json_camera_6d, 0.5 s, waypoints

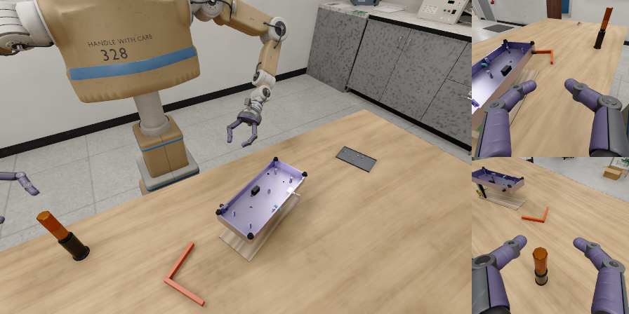R -515 110 545, 85 53 8, -32 62 -71, 65, tips 0 -41 146, 0 41 147. L 5 -56 839, -41 81 -42, -90 -28 33, 39, tips 0 28 146, 0 -27 146. Base. Camera 717, -2 -74 -68
{"right": {"position": [-0.515, 0.110, 0.545], "rotation": [0.423, -0.577, -0.698, -0.322, 0.625, -0.712], "gripper": 0.065, "thumb": [0.000, -0.041, 0.146], "index": [0.000, 0.041, 0.147]}, "left": {"position": [0.005, -0.056, 0.839], "rotation": [-0.149, -0.512, -0.846, -0.900, -0.284, 0.330], "gripper": 0.039, "thumb": [0.000, 0.028, 0.146], "index": [0.000, -0.027, 0.146]}, "base": [0.000, 0.000, 0.000]}

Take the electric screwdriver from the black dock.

{"right": {"position": [-0.575, 0.140, 0.599], "rotation": [0.468, -0.612, -0.637, -0.121, 0.670, -0.733], "gripper": 0.070, "thumb": [0.000, -0.043, 0.146], "index": [0.000, 0.042, 0.147]}, "left": {"position": [0.005, -0.056, 0.839], "rotation": [-0.147, -0.513, -0.846, -0.901, -0.284, 0.329], "gripper": 0.039, "thumb": [0.000, 0.028, 0.146], "index": [0.000, -0.027, 0.146]}, "base": [0.000, 0.000, 0.000]}
